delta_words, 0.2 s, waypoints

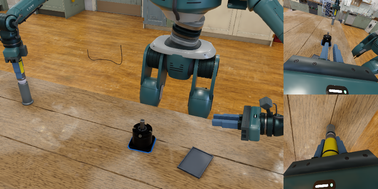R -487 531 967, 1 100 0, -14 0 99, 34. L 232 509 643, -91 20 37, 38 0 93, 16. Base. Camera 676, 1 55 84, 100 -1 0

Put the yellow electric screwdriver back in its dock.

R right 0 tipaway 0 open 18 L left 1 tipaway 0 B500499500
